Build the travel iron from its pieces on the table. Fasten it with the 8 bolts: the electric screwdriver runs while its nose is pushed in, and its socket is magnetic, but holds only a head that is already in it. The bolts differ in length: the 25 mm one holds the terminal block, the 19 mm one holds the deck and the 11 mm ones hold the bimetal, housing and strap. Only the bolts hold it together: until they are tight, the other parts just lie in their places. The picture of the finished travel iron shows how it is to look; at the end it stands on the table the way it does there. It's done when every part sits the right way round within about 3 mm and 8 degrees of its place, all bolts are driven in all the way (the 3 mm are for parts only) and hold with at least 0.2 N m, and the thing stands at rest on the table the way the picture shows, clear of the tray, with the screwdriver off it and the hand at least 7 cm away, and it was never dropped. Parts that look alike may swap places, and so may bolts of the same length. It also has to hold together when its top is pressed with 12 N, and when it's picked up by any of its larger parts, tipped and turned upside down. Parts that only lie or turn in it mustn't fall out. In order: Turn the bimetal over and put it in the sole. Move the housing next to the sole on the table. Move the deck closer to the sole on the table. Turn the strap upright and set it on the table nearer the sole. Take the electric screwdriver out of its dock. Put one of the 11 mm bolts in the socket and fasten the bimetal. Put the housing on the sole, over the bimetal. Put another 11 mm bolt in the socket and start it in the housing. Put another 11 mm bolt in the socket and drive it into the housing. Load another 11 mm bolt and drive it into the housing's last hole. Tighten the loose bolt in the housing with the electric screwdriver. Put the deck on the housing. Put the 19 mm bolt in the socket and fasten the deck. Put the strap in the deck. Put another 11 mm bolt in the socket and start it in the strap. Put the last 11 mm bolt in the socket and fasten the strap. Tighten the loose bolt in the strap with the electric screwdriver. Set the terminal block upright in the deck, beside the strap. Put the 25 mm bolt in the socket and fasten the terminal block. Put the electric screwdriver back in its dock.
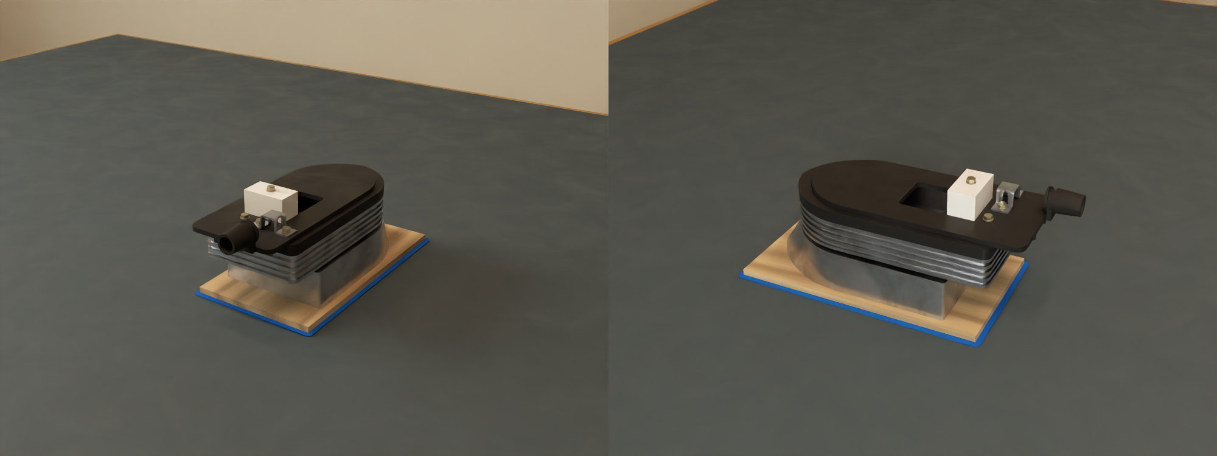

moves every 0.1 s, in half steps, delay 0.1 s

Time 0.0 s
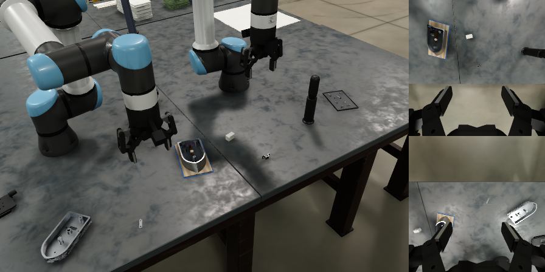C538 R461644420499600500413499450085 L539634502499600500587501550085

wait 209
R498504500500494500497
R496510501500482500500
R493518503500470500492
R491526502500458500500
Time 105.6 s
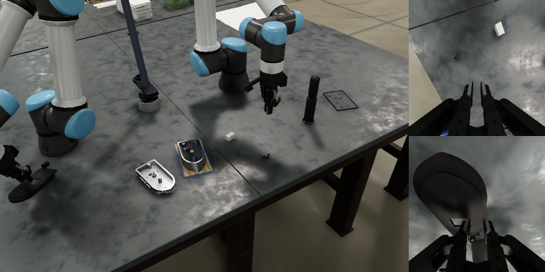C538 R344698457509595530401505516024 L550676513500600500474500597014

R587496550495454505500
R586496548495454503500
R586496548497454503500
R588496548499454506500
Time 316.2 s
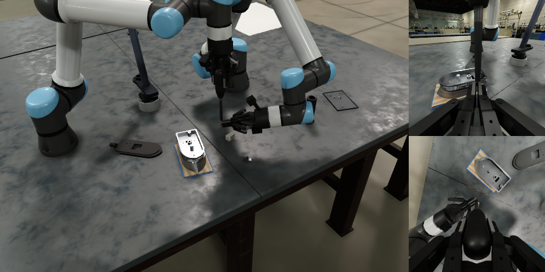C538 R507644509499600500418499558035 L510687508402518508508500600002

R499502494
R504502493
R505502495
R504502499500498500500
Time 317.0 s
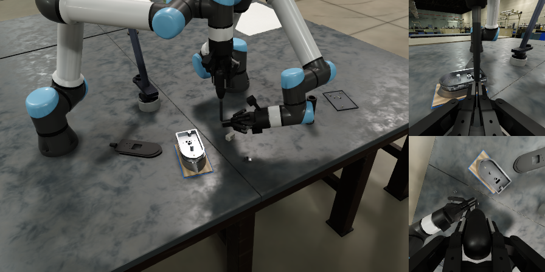C538 R507644508498600501413498550035 L510687508402518508508500600002

R500500500500436498500
R500502498500436498500
R500500498500436498500
R500500500500436500500
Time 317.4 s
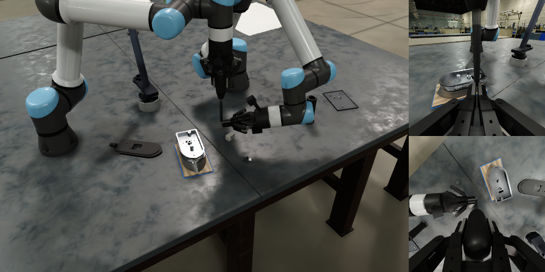C538 R507644508498600501400498506035 L510686508402517508508500600002

R500500500500438500500
R500502500500438500500
R500500500500438498500
R500500502500438500500
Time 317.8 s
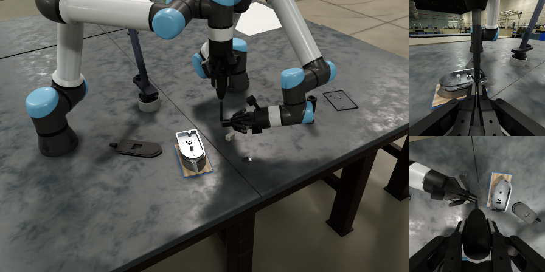C538 R507644508498600500409498459035 L510687508402518508508500600002

R502500502500442500500
R500502500500454500500
R500502500500486500500
R500504500500512500500
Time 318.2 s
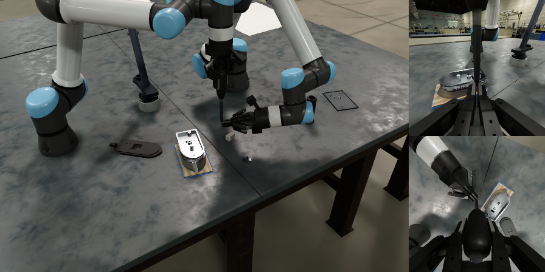C538 R507645508498600500435498424035 L510687508402518508508500600002

R500502500500514500500
R500500500
hold
R500500500
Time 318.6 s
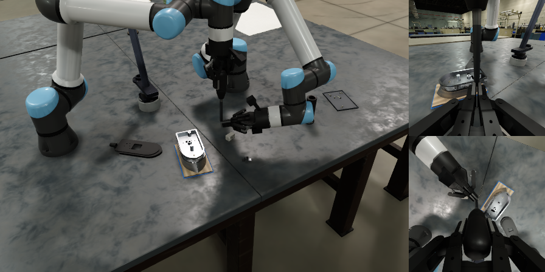C538 R507645508498600500429498429035 L510687508402518508508500600002

hold
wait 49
L500500500500500500514
L500500500500500500510
hold
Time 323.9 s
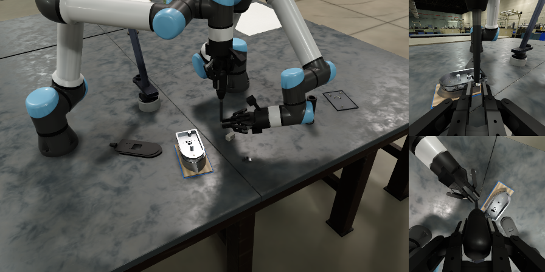C538 R507645508498600500429498429035 L510687508402518508508500600020

hold
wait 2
R500496500 L504500501
R498482500 L521498499
R492472498 L537494498
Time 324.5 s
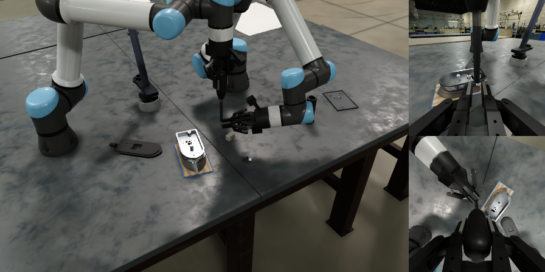C538 R507645508498600500429498429035 L510687508402518508508500600016

R472480498 L550490497498500498500
R448502496 L559484501499500496500
R427520498 L561470514500500490500
R416530498 L559456530500502482500
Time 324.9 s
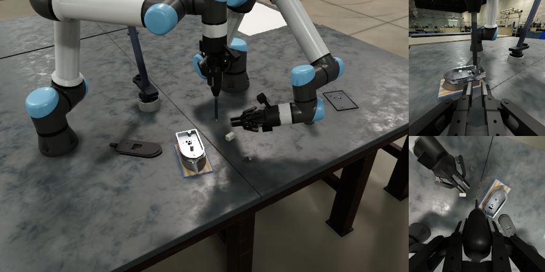C538 R501642508498600500429499429035 L521684508402519507508500600016

R422534499 L563450541499502475500
R435538498 L569452548500500471500
R460542497 L574464553499500469500
R480548500 L581474559500502465500
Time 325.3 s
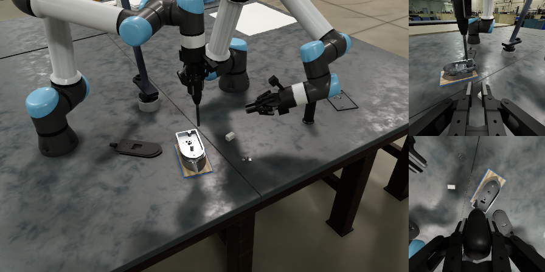C538 R484651507498600500429499429035 L537673518408538507507499600016

R494544501 L581488559500502463500
R498534502 L579496559500502463500
R498518502 L577502558500502463500
L578504556500500463500
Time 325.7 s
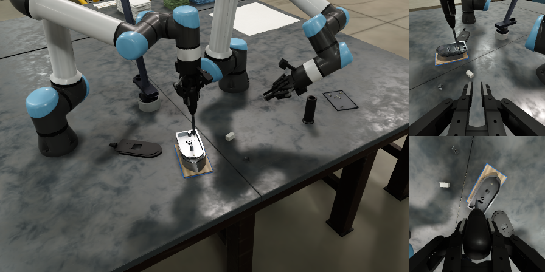C538 R482660507498600500429498429035 L553671529419558507507498600016

R500498500 L579504559500500463500
L581504559500502461500
L583504558500502461500
L586504556499500461500
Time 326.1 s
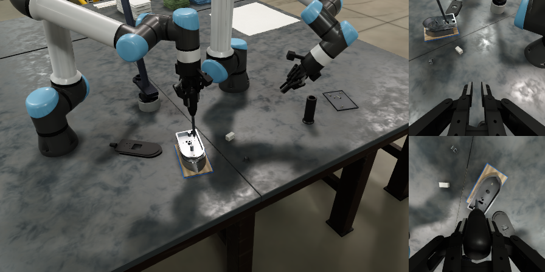C538 R482660507498600500429498429035 L570671542437578506506497600016

L585504558498500463500
L585502562500500461500
L583502560500500461500
L584500556499500461500
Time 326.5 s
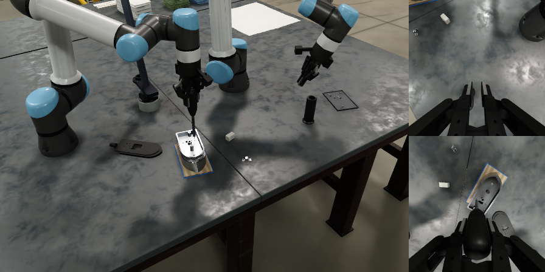C538 R482660507498600500429498429035 L589672555461592504504497600016

L582500553500500463500
L584502556500500461500
L583502558499500461500
L585502562499500461500
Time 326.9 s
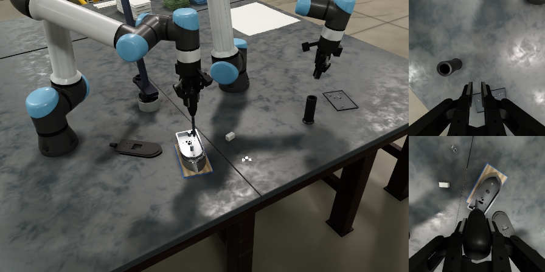C538 R482660507498600500429498429035 L607672567487599503502497600016

L585504560499500461500
L582512557498498463500
L578528554498498465500
L573544551500500465484
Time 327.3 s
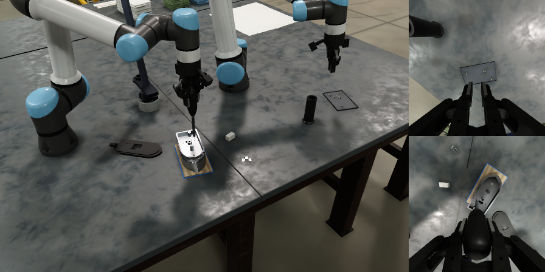C538 R482660507498600500429498429035 L626673581514599501501499600016

L565560547499500467500
L558568544498500471500
L551576538500500473500
L542578532499500477508
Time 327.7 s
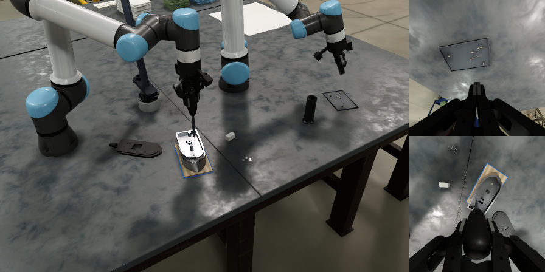C538 R482660507498600500429498429035 L640685591535594500500500600000

L528572521500500484500
L516560512500500490500
L505550503499500494500
L500538498
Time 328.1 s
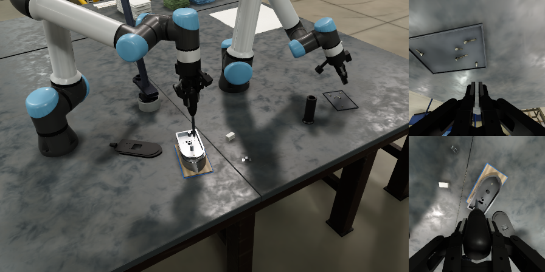C538 R482660507498600500429498429035 L647699597545589500500500600006

L498522498
hold
hold
hold
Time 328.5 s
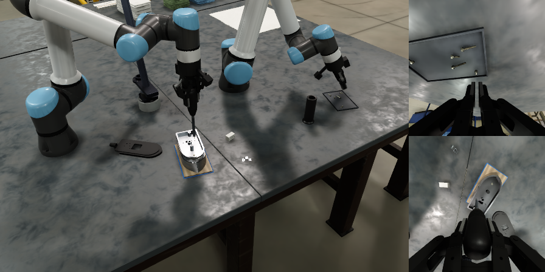C538 R482660507498600500429498429035 L647705596547588500500500600006

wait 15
R500500500
R500504500
R502508500
R502508500
R500506500
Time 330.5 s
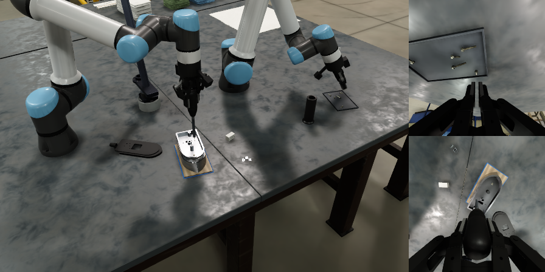C538 R482662507498600500429498429035 L647705596547588500500500600006

R498504500
R500506502
R500506502
R500506502
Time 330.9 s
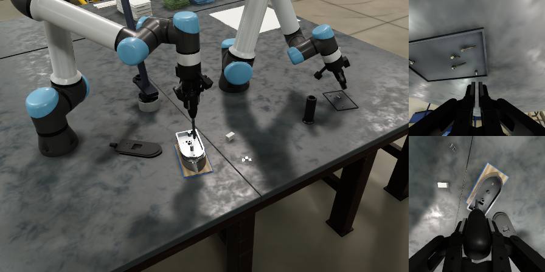C538 R482663507498600500429498429035 L647705596547588500500500600006

R500506500
R500508500
R500506500
R500498500
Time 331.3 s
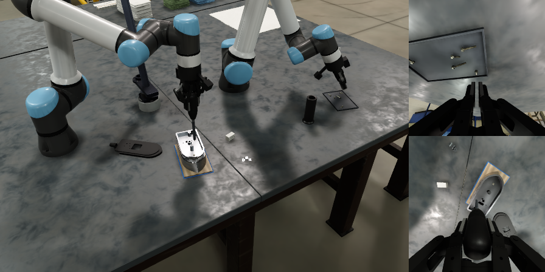C538 R482665507498600500429498429035 L647705596547588500500500600006

hold
hold
hold
hold
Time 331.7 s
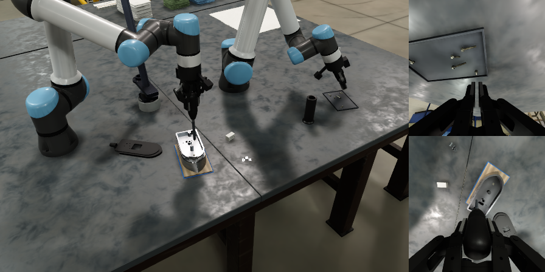C538 R482665507498600500429498429035 L647705596547588500500500600006

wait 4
R500502498
R501504496
R502504498
R504504501
R503502505
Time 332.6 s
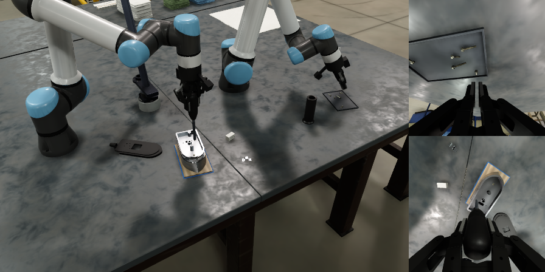C538 R482665507498600500429498429035 L647705596547588500500500600006

R501500504
R497500503
R496502501
R494502499
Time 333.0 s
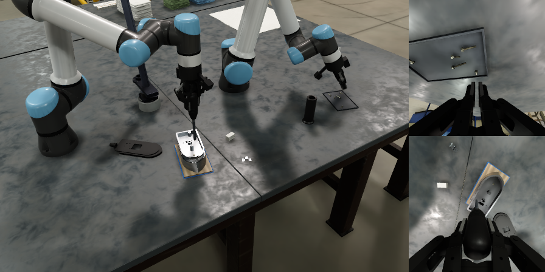C538 R482665508498600499429498429035 L647705596547588500500500600006

R495502497
R497502495
R501502496500500502500
R503502497
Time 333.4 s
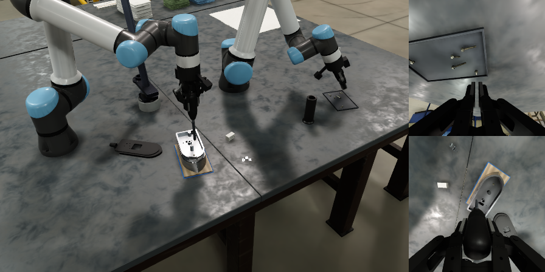C538 R482665507499600500429500429035 L647705596547588500500500600006

R505502497
R502502498
R502502502
hold
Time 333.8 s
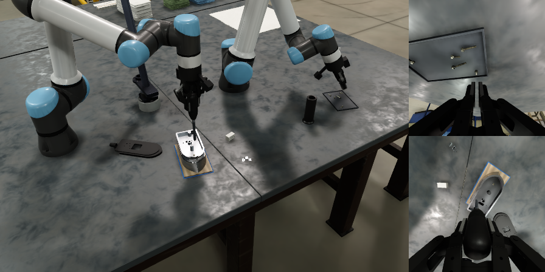C538 R482665507498600500429499429035 L647705596547588500500500600006

R500502500
hold
hold
R500502500
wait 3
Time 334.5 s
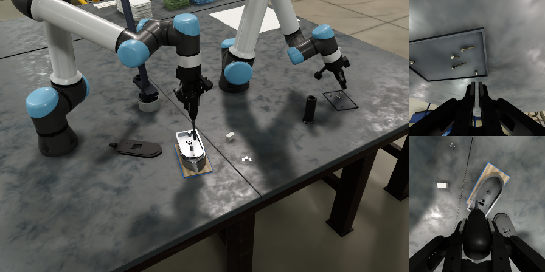C538 R482665507498600500429499429035 L647705596547588500500500600006

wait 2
R500506500
R500508500
hold
R500508500
hold
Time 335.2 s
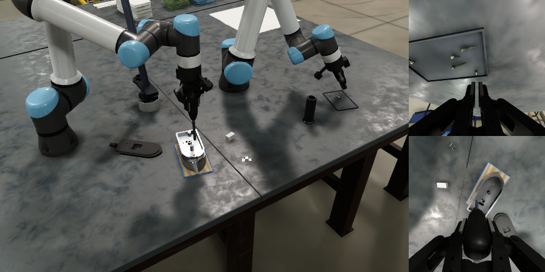C538 R482665507498600500429498429035 L647705596547588500500500600006

hold
R500508498
hold
R500508500
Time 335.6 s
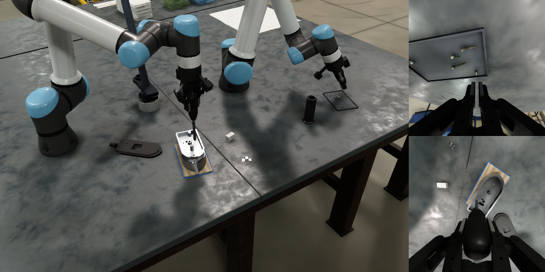C538 R482666507498600500429499429035 L647705596547588500500500600006

R500508500
hold
R500508500
R500510500
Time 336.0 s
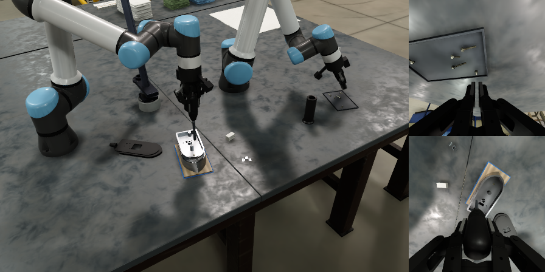C538 R482666507498600500429498429035 L647705596547588500500500600006

hold
hold
hold
hold
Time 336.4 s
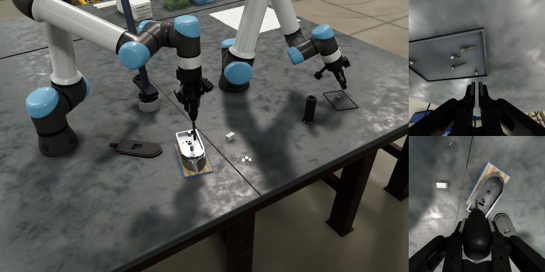C538 R482666507498600500429498429035 L647705596547588500500500600006

hold
hold
hold
hold
